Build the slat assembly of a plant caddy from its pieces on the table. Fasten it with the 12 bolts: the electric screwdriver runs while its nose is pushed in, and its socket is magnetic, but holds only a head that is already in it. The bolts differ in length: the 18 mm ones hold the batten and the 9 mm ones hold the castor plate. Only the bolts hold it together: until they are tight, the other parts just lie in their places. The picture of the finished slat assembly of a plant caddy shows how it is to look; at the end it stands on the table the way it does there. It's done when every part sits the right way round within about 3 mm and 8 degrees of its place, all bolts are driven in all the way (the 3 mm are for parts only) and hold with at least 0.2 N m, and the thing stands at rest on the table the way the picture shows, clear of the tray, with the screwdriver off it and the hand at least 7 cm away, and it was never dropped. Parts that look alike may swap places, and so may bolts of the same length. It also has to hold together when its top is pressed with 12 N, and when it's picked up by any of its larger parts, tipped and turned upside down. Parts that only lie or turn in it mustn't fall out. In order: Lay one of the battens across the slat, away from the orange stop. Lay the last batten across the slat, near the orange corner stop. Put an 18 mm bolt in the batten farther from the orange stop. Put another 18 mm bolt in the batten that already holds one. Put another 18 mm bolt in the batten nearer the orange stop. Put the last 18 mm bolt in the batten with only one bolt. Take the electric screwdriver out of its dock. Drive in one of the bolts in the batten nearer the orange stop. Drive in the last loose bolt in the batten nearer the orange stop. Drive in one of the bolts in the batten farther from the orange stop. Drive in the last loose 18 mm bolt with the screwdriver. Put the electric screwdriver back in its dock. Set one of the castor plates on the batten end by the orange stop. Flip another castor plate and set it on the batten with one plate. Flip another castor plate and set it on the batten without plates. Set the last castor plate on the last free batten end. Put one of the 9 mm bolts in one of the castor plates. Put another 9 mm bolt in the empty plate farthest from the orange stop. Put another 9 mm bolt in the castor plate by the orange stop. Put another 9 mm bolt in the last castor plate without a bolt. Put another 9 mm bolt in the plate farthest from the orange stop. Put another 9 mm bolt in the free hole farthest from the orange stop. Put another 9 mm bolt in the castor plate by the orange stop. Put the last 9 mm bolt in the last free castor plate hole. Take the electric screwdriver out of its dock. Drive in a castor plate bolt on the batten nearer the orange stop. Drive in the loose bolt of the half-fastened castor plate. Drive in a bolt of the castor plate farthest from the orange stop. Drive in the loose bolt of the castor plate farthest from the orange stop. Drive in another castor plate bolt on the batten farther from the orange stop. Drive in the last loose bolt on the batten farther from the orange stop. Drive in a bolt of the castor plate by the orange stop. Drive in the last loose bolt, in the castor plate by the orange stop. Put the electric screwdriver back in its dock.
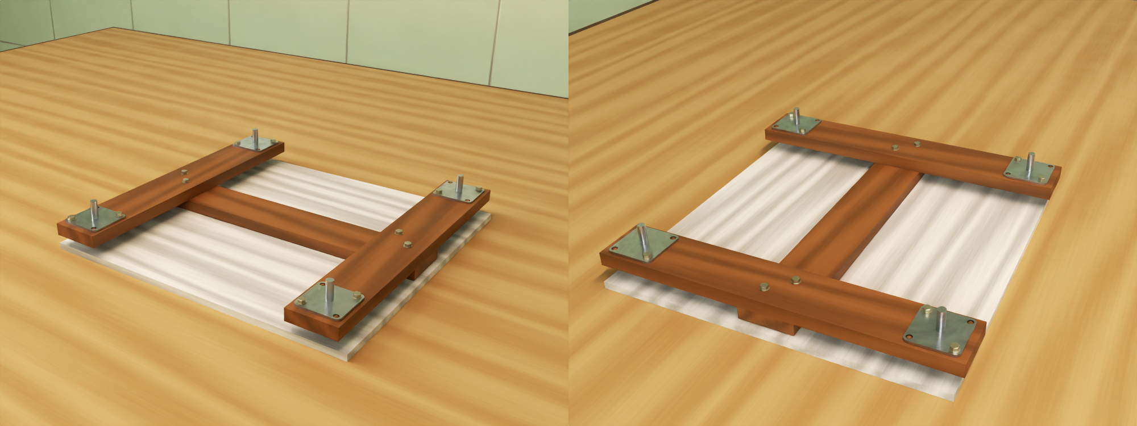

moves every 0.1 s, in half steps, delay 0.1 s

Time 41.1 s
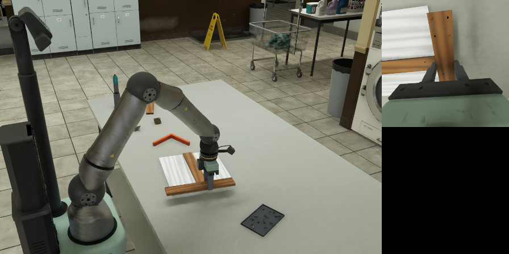C527 R519718552501600501525501403043e467599510

R508512545
R507510539501500497500
R503508528
R502508517
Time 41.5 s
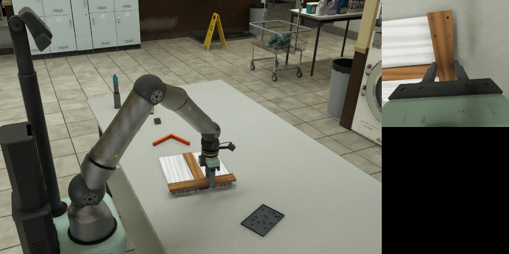C527 R521720561502600501525501403043e469602514

R503510510
R502508504
R500506500
R500504500
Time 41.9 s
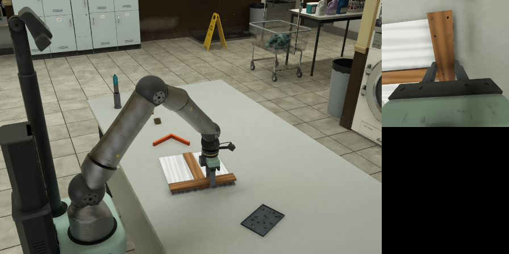C527 R522722563502600502525501403043e470604516

hold
hold
hold
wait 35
R500504500500500500515
